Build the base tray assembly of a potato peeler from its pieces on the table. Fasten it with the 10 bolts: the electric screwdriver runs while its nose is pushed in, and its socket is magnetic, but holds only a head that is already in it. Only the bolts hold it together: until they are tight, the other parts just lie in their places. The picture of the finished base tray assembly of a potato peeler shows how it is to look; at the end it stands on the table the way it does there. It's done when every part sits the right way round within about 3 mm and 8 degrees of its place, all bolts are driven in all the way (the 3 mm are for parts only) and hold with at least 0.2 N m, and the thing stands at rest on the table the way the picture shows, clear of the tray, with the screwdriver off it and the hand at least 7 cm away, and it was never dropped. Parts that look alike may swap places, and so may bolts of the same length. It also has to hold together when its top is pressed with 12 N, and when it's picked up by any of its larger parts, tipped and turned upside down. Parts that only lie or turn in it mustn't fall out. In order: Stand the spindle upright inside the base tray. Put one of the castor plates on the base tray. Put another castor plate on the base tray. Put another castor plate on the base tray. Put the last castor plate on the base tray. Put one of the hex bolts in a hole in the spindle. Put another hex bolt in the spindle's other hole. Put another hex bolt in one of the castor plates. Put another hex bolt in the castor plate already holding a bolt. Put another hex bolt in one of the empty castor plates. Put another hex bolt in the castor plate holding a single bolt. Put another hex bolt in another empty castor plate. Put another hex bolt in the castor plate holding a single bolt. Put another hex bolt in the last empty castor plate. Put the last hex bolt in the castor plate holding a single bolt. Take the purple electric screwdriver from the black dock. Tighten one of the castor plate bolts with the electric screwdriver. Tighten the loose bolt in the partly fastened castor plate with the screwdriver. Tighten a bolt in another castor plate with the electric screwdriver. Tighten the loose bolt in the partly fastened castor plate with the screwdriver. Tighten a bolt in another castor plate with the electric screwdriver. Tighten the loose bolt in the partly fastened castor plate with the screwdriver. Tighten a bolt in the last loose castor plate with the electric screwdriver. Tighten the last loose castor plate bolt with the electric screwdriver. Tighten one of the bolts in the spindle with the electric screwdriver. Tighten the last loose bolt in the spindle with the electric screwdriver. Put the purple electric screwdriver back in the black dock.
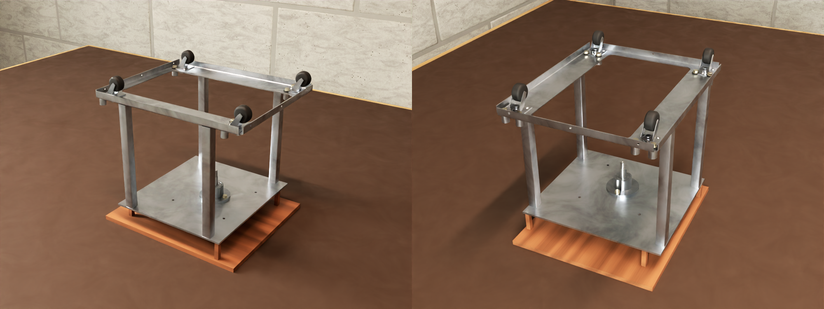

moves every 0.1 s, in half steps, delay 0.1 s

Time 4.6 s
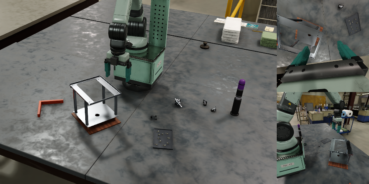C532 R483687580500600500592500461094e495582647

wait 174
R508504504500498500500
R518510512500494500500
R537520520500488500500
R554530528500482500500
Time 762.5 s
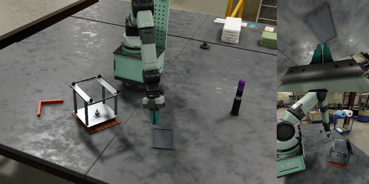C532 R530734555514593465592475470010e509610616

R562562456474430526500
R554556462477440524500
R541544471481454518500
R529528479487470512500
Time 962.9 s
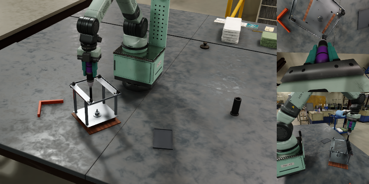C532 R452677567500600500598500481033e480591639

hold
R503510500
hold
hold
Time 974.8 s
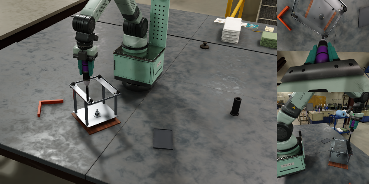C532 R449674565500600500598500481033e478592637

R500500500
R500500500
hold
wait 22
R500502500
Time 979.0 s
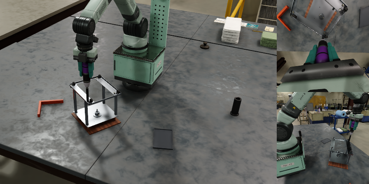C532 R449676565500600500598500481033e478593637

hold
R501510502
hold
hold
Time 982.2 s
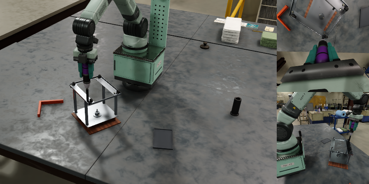C532 R449677565500600500598500481033e478593636

hold
hold
hold
hold
hold
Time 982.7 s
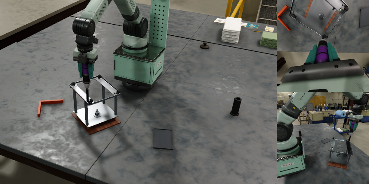C532 R449677565500600500598500481033e478593636

hold
hold
hold
hold
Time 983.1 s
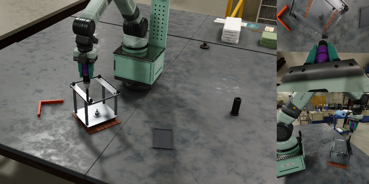C532 R449677565500600500598500481033e478593636

hold
hold
hold
hold
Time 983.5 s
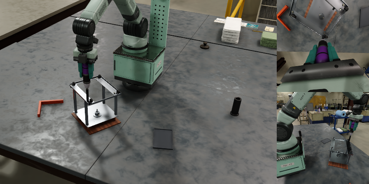C532 R449677565500600500598500481033e478593636

hold
hold
hold
hold
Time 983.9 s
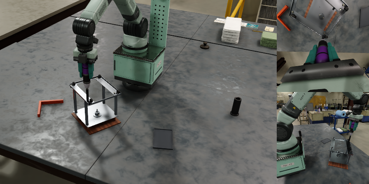C532 R449677565500600500598500481033e478593636

hold
hold
hold
hold
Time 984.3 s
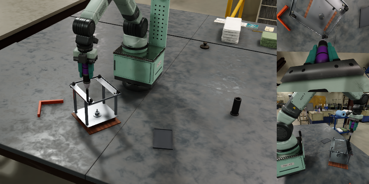C532 R449677565500600500598500481033e478593636

hold
hold
hold
hold
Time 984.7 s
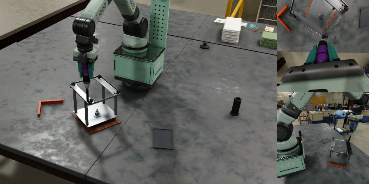C532 R449677565500600500598500481033e478593636

hold
hold
hold
hold
hold
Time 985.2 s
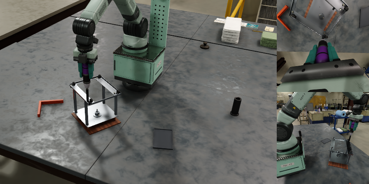C532 R449677565500600500598500481033e478593636

hold
hold
hold
hold
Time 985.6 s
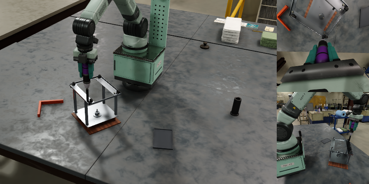C532 R449677565500600500598500481033e478593636

hold
hold
hold
hold
hold
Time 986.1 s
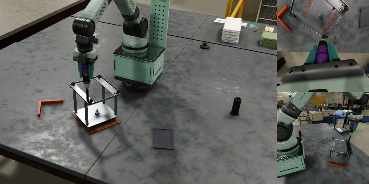C532 R449677565500600500598500481033e478593636

hold
R500504500
R500496500
R501482502
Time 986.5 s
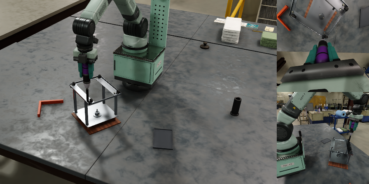C532 R449677565500600500598500481033e478593637

R505470504
R516456508
R530456518
R547464531
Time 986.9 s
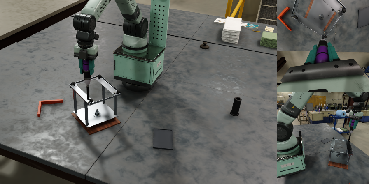C532 R449673565500600500598500481033e479591639

R565476542
R575490550
R581498555
R584500555
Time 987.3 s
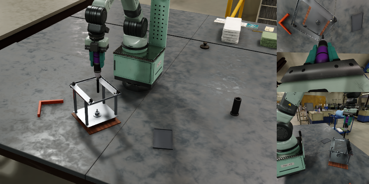C532 R463667574500600500598500481033e486583648

R579500552
R562502542
R548504532
R528504519
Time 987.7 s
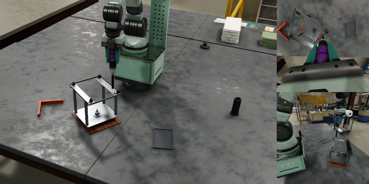C532 R478668584500600500598500481033e494577658

R513502508
R504500502
hold
hold
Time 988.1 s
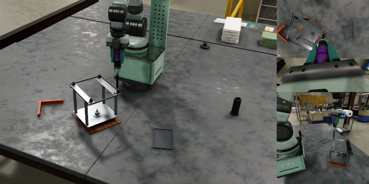C532 R482668587500600500598500481033e495576660

R500498500
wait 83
R501502502
R502506506
R501510509
R500510510
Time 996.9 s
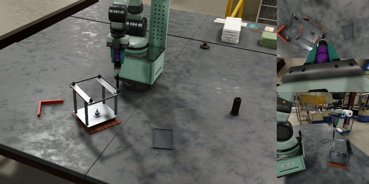C532 R483669587500600500598500481033e495576660

R500510507
R500510503
R500510500
R500510500
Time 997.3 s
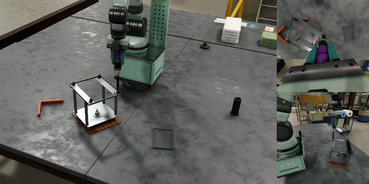C532 R483672589500600500598500481033e495576661

R500508500
R500504500
R500502500
R500502500
